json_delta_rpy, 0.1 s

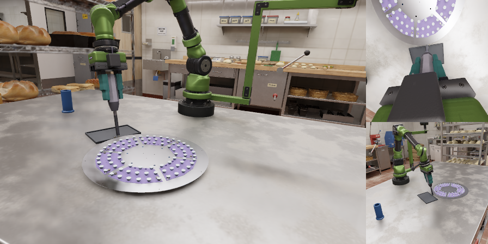R 426 -118 132, 9 19 -98, 91 -41 1, 30. Camera 933 319 263, -88 -36 -30, -39 92 5

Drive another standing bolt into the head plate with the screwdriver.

{"arm": {"position": {"x": 0.0, "y": -0.1, "z": -1.1}, "grip": 0.01}}
